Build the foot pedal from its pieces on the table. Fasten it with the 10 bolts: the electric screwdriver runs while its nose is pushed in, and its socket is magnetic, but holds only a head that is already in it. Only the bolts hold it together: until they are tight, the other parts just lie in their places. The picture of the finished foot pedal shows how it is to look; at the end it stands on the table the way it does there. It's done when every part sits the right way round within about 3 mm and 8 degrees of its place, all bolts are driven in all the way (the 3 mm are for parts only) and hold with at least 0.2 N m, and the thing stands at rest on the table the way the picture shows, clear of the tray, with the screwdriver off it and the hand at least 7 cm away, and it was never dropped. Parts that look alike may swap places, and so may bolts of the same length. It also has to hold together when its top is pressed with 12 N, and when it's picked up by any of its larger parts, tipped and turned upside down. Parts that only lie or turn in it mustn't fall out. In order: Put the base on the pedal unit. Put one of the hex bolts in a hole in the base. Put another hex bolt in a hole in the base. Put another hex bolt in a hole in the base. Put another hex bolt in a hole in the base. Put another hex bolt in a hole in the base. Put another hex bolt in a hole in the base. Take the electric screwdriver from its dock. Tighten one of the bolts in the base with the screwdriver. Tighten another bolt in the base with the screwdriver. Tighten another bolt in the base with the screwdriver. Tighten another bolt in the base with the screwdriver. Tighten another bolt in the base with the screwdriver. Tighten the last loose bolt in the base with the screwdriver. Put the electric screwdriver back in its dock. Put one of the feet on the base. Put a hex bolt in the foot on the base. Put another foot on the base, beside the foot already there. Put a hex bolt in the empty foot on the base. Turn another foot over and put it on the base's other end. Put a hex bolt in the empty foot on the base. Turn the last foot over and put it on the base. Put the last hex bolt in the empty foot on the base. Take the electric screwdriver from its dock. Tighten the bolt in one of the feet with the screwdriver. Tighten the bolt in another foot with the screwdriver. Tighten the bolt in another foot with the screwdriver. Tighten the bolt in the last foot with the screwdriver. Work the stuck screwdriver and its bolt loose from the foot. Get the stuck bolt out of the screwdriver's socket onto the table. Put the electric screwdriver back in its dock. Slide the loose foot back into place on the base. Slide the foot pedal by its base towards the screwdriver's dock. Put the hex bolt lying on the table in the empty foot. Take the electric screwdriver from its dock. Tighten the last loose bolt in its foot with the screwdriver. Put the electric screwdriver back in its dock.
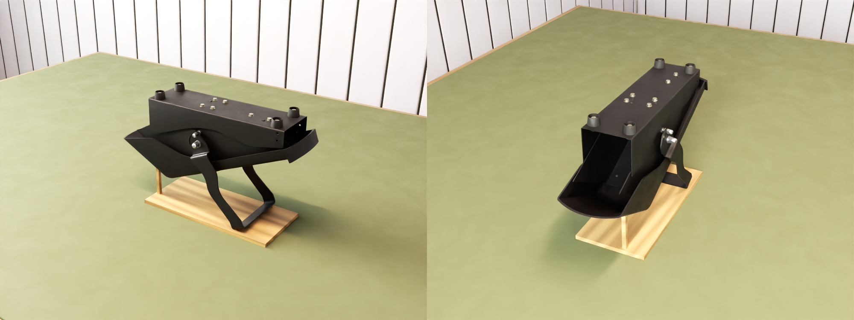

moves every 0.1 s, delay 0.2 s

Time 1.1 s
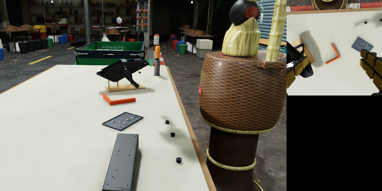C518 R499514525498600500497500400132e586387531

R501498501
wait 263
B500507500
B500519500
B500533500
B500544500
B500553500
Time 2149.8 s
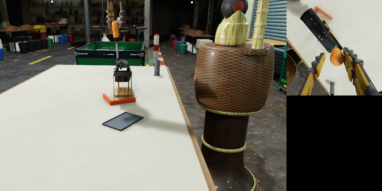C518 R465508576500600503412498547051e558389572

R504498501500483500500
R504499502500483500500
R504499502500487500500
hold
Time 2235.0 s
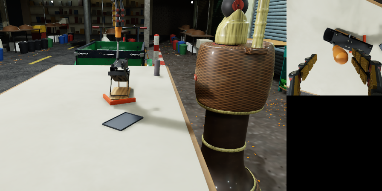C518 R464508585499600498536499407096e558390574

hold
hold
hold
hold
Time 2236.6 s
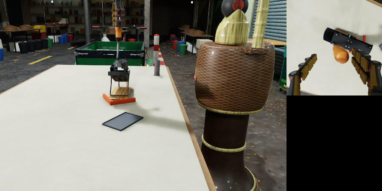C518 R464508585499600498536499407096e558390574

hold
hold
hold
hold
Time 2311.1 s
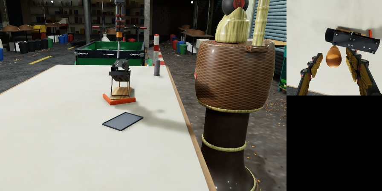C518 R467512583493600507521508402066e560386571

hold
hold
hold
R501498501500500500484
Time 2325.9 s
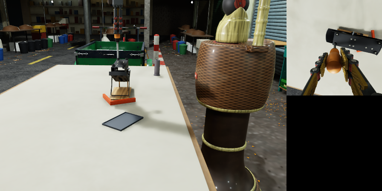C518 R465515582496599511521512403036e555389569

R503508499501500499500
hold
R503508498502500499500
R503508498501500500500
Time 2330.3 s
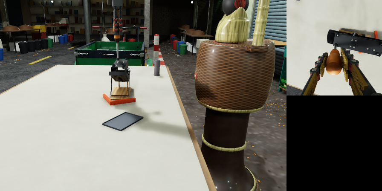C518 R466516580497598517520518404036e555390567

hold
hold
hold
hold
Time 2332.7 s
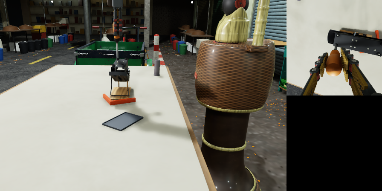C518 R465516579496598520520521404036e555390566

hold
R504505496
hold
hold
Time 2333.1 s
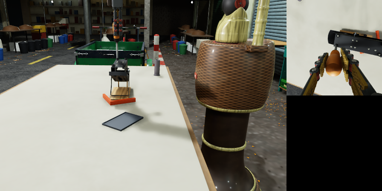C518 R466516579496598521520521404036e554390566

hold
hold
hold
hold
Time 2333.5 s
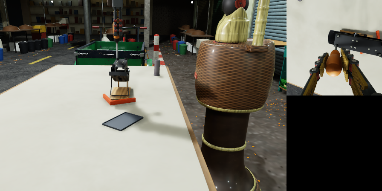C518 R465516579496598521520521404037e554390565

hold
hold
hold
hold
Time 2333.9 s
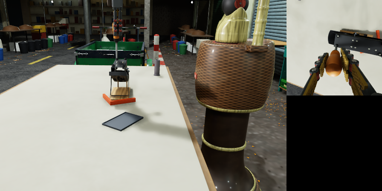C518 R465516579495598520520521404036e555390566

hold
hold
hold
hold
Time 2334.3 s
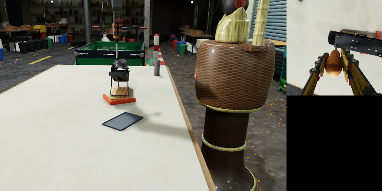C518 R465516579497598522520522404037e554390565

hold
hold
hold
hold
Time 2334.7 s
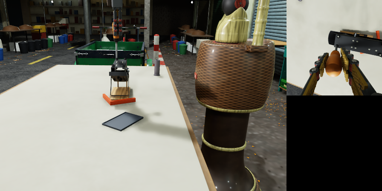C518 R465516579496598521520521404037e554390565

hold
hold
R505505496
hold
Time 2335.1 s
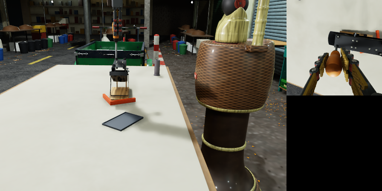C518 R465516579496598520520521404037e555390566

hold
hold
hold
hold
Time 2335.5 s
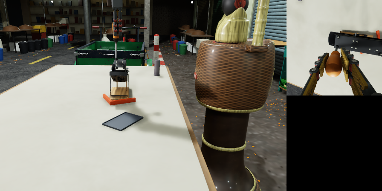C518 R465516579496598521520521404037e554390565

hold
hold
hold
hold
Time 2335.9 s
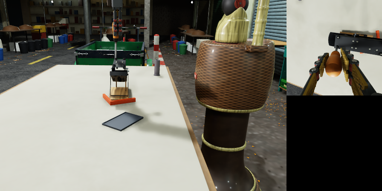C518 R465516579496598521520521404037e554390565

hold
hold
hold
hold
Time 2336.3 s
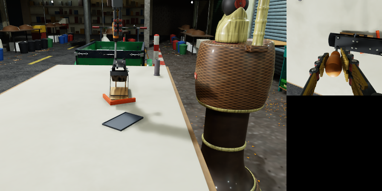C518 R465516579496598521520522404037e554390565

hold
hold
hold
hold
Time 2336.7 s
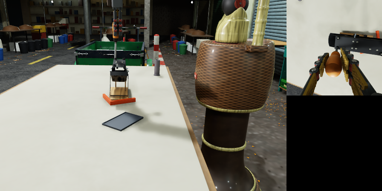C518 R465516579497598521520522404037e554390565

hold
hold
hold
hold
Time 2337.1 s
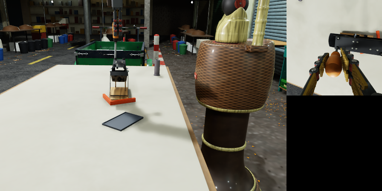C518 R465516579496598522520522404037e554390565

hold
hold
hold
hold
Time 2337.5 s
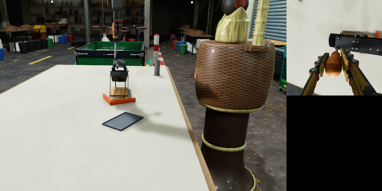C518 R465516579496598522520522405037e554390565

hold
hold
hold
hold
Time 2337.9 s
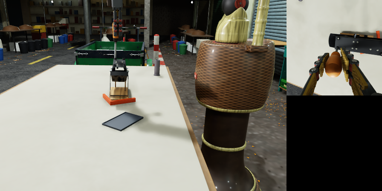C518 R465516579497598522520522405037e554390565

hold
hold
hold
hold
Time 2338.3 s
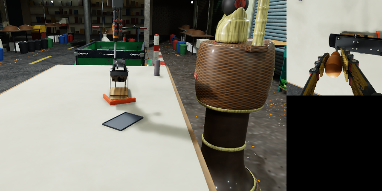C518 R465516579496598522520522405037e554390565

hold
hold
R503503498499499500500
R502502501498500500500
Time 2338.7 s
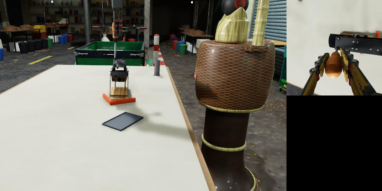C518 R465516579496597522520522405036e554390565

R501501502496499500500
R501500503495500500500
R500499503494499500500
R500499503495500500500
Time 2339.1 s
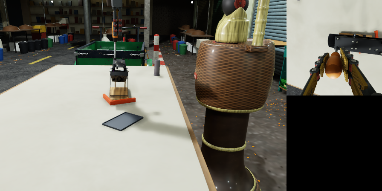C518 R465516580497598518521518404035e554390566

R500498502494500501500
R501496502494500501500
R502495501495499501530
hold
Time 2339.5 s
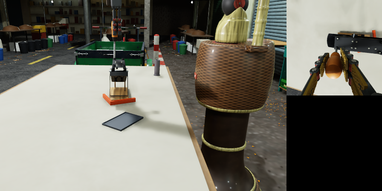C518 R464516581497599513520513403035e554390568

hold
hold
hold
R501499502499500500500
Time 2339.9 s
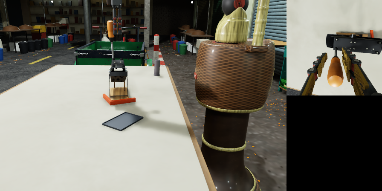C518 R464515581497599510521511403049e555389569

hold
R501499501
R501496500
R502490500
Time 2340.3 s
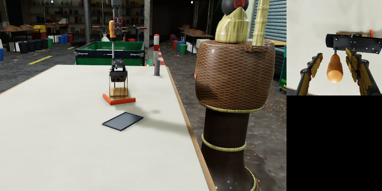C518 R464515581497600509521510403066e555389570

R502487500
R502490500
hold
hold
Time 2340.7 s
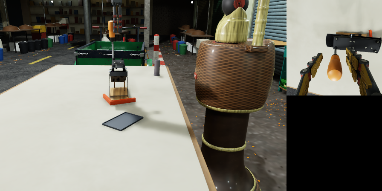C518 R465512581497600509521510403066e556388570

hold
hold
hold
hold
